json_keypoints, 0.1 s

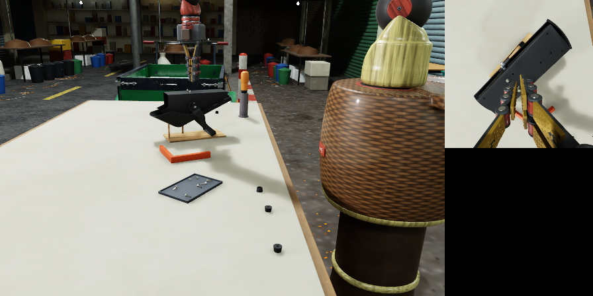R 604 -354 230, -3 1 -100, -94 34 3, 6. Base. Camera 468 990 400, 2 -95 -31, -100 -2 1
{"arm": {"points": [607.8, -354.9, 349.7, 616.2, -357.9, 229.3, 592.1, -349.3, 230.1]}, "base": [0.0, 0.0, 0.000]}

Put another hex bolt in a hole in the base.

{"arm": {"points": [610.9, -377.5, 337.3, 618.7, -376.8, 217.1, 599.5, -371.3, 217.6]}, "base": [0.0, -0.1, 0.000]}
